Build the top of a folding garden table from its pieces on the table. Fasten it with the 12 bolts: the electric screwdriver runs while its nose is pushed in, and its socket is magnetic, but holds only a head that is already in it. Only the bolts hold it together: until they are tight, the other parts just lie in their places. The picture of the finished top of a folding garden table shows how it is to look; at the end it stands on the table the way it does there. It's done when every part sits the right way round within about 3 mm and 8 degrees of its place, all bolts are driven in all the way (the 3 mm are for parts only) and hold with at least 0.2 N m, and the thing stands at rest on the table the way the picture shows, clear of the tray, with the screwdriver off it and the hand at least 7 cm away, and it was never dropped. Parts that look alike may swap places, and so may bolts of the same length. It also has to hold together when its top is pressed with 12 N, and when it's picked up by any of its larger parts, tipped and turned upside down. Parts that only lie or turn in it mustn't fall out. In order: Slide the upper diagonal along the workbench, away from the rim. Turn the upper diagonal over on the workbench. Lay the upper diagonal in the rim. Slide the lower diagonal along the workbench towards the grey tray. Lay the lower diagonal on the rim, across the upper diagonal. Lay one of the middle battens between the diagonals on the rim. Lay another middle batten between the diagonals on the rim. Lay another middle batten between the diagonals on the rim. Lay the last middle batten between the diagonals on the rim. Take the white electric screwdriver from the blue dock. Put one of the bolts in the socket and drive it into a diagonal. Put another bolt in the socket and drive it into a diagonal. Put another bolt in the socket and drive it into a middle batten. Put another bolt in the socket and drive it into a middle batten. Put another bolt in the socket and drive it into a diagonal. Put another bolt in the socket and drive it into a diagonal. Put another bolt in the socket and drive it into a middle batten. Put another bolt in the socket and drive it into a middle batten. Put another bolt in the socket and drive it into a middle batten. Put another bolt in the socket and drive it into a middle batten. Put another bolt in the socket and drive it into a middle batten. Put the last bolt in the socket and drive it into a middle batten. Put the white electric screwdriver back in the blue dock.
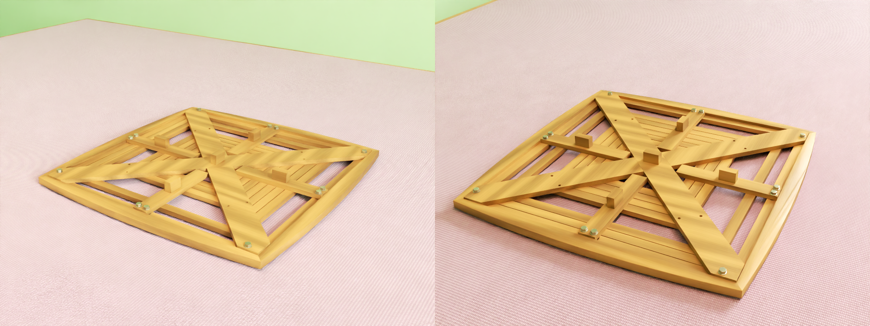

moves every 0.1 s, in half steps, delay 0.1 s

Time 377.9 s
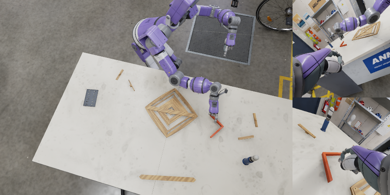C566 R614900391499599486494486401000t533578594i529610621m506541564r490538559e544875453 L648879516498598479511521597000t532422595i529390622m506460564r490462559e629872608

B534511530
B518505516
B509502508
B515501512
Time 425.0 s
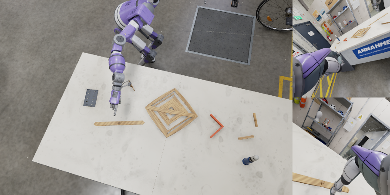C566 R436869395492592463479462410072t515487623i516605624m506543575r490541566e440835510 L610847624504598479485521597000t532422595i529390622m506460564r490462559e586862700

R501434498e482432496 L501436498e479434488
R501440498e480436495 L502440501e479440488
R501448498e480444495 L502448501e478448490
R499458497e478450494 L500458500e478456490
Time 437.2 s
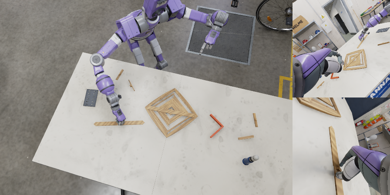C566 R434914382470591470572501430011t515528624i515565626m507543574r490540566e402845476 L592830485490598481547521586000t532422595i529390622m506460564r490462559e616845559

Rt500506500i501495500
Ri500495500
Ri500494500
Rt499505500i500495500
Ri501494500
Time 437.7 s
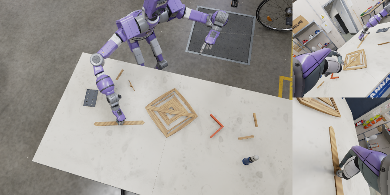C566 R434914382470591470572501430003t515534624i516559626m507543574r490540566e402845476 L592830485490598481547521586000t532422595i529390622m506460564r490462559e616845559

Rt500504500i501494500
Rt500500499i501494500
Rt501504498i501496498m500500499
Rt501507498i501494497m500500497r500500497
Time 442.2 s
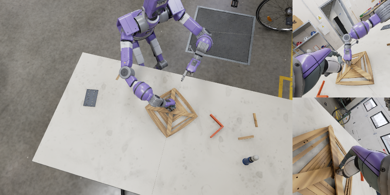C566 R534908404524591465583499555000t515537625i516556626m507544567r490541559e454858457 L562861451487597477549526583000t532422595i529390622m506460564r490462559e601863539

hold
hold
hold
Rt502507498
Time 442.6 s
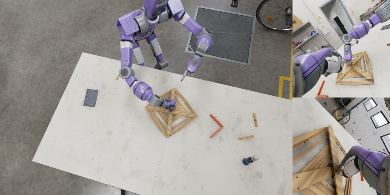C566 R534908404524591465583499555000t515537625i516556626m507544567r490541559e454858457 L562861451487597477549526583000t532422595i529390622m506460564r490462559e601863539

hold
hold
hold
hold
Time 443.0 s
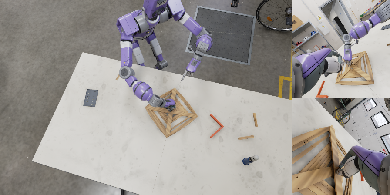C566 R534908404524591465583499555000t516537625i516556626m507544567r490541559e454858457 L562861451487597477549526583000t532422595i529390622m506460564r490462559e601863539

Rt501506498
hold
hold
hold
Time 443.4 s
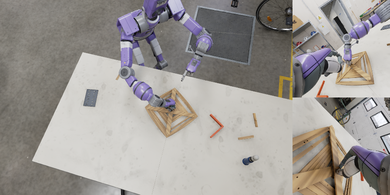C566 R534908404524591465583499555000t516537625i516556626m507544567r490541559e454858457 L562861451487597477549526583000t532422595i529390622m506460564r490462559e601863539

hold
hold
hold
hold
hold
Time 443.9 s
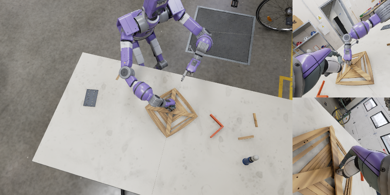C566 R534908404524591465583499555000t516537625i516556626m507544567r490541559e454858457 L562861451487597477549526583000t532422595i529390622m506460564r490462559e601863539

hold
hold
hold
Rt500507498
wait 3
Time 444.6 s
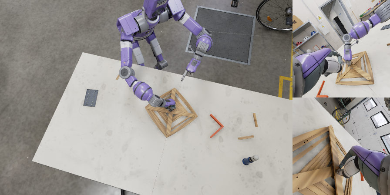C566 R534908404524591465583499555000t515537624i516556626m507544567r490541559e454858457 L562861451487597477549526583000t532422595i529390622m506460564r490462559e601863539

Rt501506498
hold
hold
hold
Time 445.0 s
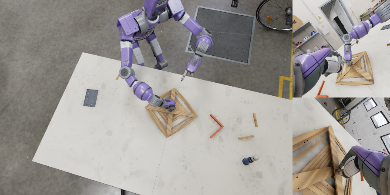C566 R534908404524591465583499555000t515537624i516556626m507544567r490541559e454858457 L562861451487597477549526583000t532422595i529390622m506460564r490462559e601863539

hold
hold
hold
hold
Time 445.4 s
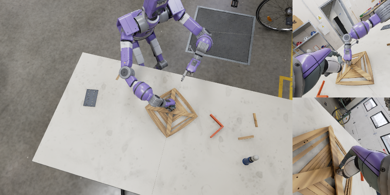C566 R534908404524591465583499555000t515537624i516556626m507544567r490541559e454858457 L562861451487597477549526583000t532422595i529390622m506460564r490462559e601863539

hold
hold
hold
hold
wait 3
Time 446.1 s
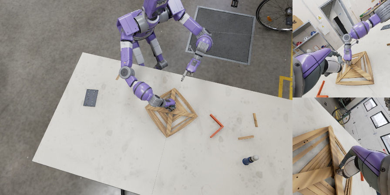C566 R534908404524591465583499555000t515537624i516556626m507544567r490541559e454858457 L562861451487597477549526583000t532422595i529390622m506460564r490462559e601863539

Rt502506498
hold
hold
hold
hold
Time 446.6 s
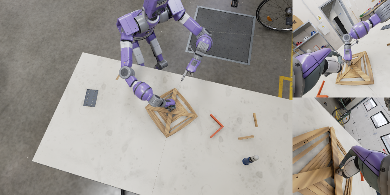C566 R534908404524591465583499555000t516537624i516556626m507544567r490541559e454858457 L562861451487597477549526583000t532422595i529390622m506460564r490462559e601863539

Rt500506499
hold
hold
Ri501493498
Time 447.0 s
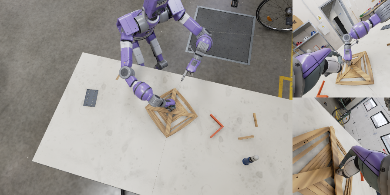C566 R534908404524591465583499555000t515537625i516556626m507544567r490541559e454858457 L562861451487597477549526583000t532422595i529390622m506460564r490462559e601863539

hold
hold
hold
hold
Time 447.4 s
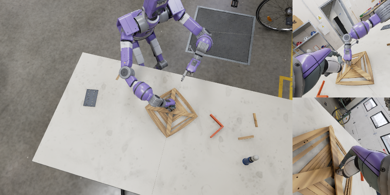C566 R534908404524591465583499555000t515537625i516555626m507544567r490541559e454858457 L562861451487597477549526583000t532422595i529390622m506460564r490462559e601863539

Rt501507498
hold
hold
hold
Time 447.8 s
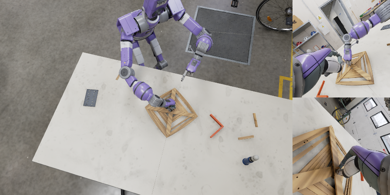C566 R534908404524591465583499555000t515537625i516556626m507544567r490541559e454858457 L562861451487597477549526583000t532422595i529390622m506460564r490462559e601863539

hold
hold
hold
hold
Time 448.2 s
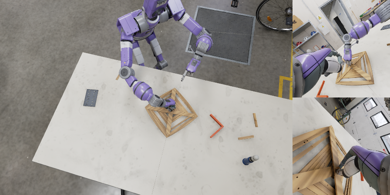C566 R534908404524591465583499555000t515537625i516556626m507544567r490541559e454858457 L562861451487597477549526583000t532422595i529390622m506460564r490462559e601863539

hold
hold
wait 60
R500502500498500499500
R499506502497502496500
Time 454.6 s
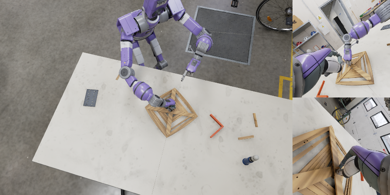C566 R534908404524591465583499555000t515537625i516556626m507544567r490541559e454859457 L562861451487597477549526583000t532422595i529390622m506460564r490462559e601863539

R499506502497502496500
hold
R500500500498500499500
hold
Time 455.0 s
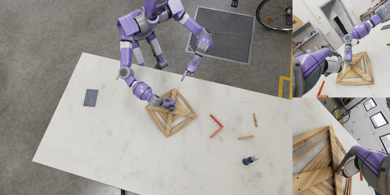C566 R534909404525590463584499554000t515537625i516556626m507544567r490541559e452860457 L562861451487597477549526583000t532422595i529390622m506460564r490462559e601863539

hold
hold
hold
hold
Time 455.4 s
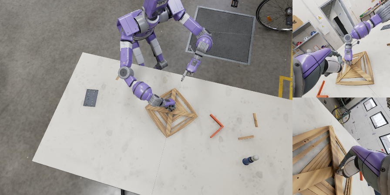C566 R534909404525589463584499554000t515537625i516556626m507544567r490541559e452860457 L562861451487597477549526583000t532422595i529390622m506460564r490462559e601863539

hold
hold
hold
hold
hold
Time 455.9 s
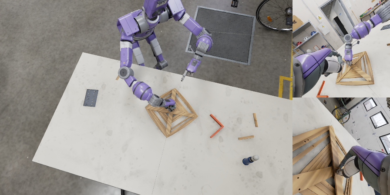C566 R534909404525589463584499554000t515537625i516556626m507544567r490541559e452860457 L562861451487597477549526583000t532422595i529390622m506460564r490462559e601863539

hold
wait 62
R498504499
R498508499
R498508499
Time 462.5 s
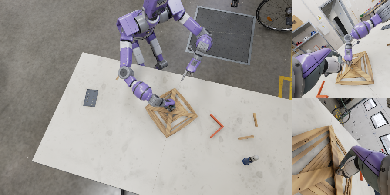C566 R533909404525589463584499554000t515537625i516556626m507544567r490541559e452860457 L562861451487597477549526583000t532422595i529390622m506460564r490462559e601863539

R500506500
R500506500
R500508500
R500508500
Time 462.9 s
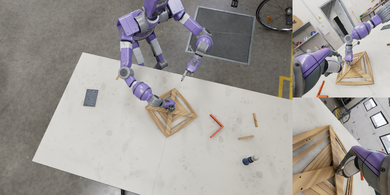C566 R533911403525589463584499554000t515537625i516556626m507544567r490541559e452861458 L562861451487597477549526583000t532422595i529390622m506460564r490462559e601863539

R500506500
R500504500
hold
hold
hold
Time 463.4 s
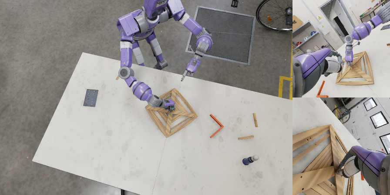C566 R533912403525589463584499554000t515537625i516555626m507544567r490541559e452861458 L562861451487597477549526583000t532422595i529390622m506460564r490462559e601863539

hold
Ri500494498
Rt500503499i500497499
Rt500499500i501500500
Ri500501500
Rt500498500i500502500
Rt500498500i499502500
Rt500497500i499504500
Rt500493500i499509500m500500502r500499503
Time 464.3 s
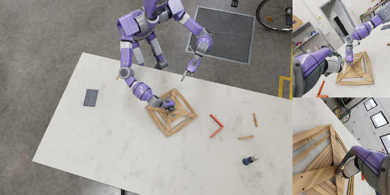C566 R533912403525589463584499554002t515534625i516558626m507544567r490541559e453861458 L562861451487597477549526583000t532422595i529390622m506460564r490462559e601863539

Ri499507500m500501503r500499505
Rm500501504r500499505
Rt500499500m500500502
Ri500500499m500500502r500500502
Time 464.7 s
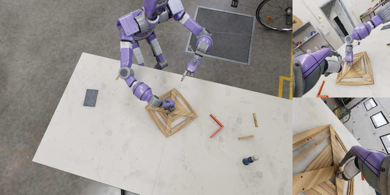C566 R533912403525589463584499554012t515528625i515565626m507545569r490540564e453861458 L562861451487597477549526583000t532422595i529390622m506460564r490462559e601863539

Rm500500502
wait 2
R500494500m499499501
R499482502
R499470502m500499501
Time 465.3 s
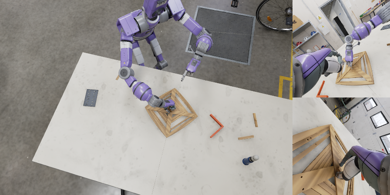C566 R533911404525589463584499554012t515528625i515565625m506544573r490540566e452860458 L562861451487597477549526583000t532422595i529390622m506460564r490462559e601863539

R500462500m500499501
R500470500
Rm500500501
hold
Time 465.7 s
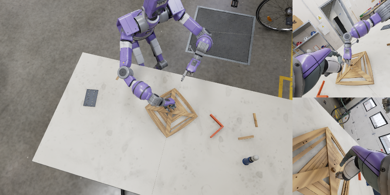C566 R533905404525589463584499554011t515528625i515565625m506543574r490540566e451858457 L562861451487597477549526583000t532422595i529390622m506460564r490462559e601863539

hold
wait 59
Rt500496499i500504500
Rt500491499i500509500
Rt500486500i500514501
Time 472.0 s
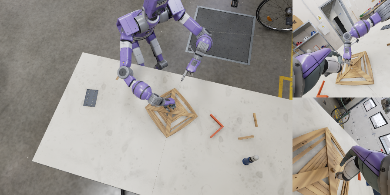C566 R533905404525589463584499554014t515527624i515567625m506544574r490540566e451858457 L562861451487597477549526583000t532422595i529390622m506460564r490462559e601863539

Rt500483500i499517500
Rt500483500i500517500
hold
hold
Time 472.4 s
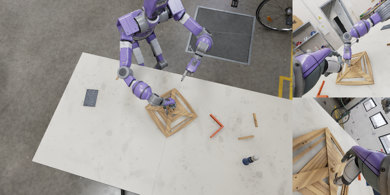C566 R533905404525589463584499554046t515506624i515589625m506544574r490540566e451858457 L562861451487597477549526583000t532422595i529390622m506460564r490462559e601863539

hold
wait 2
R502500505502500501500e499494497
R506500520510498498500
R511498538519496498500
